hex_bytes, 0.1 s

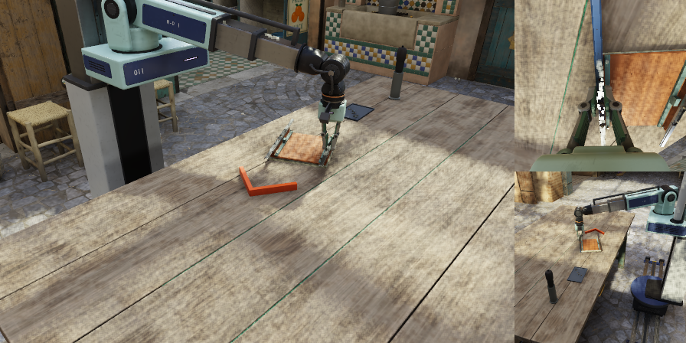R 214 556 1140, 1 100 0, -94 1 33, 11. Base. Camera 610, 0 50 87, 100 0 0

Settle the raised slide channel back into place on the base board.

800800800800800800FFF800800800
